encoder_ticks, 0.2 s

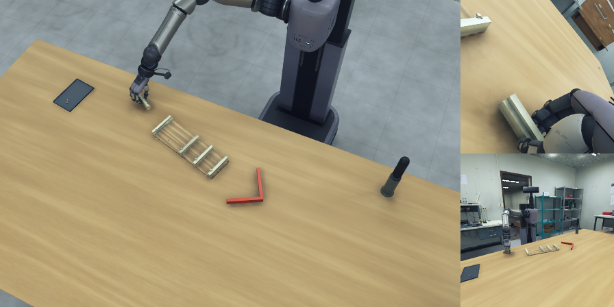R joints 124 62 13 69 -58 -19 7, 535 -511 22, 1 1 -100, 95 -31 0, 11, tips 12 27 104, 17 51 105, 3 49 105, -10 47 102. Torso joints 682. Base. Camera 1461 366 1552, -47 -24 -85, -45 89 -1
3454,2751,2198,2830,1387,1831,2127,11,12,27,104,17,51,105,3,49,105,-10,47,102,682,0,0,2048

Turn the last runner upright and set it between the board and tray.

3434,2750,2208,2824,1393,1840,2122,0,13,37,101,17,47,103,4,46,103,-10,45,101,682,0,0,2048
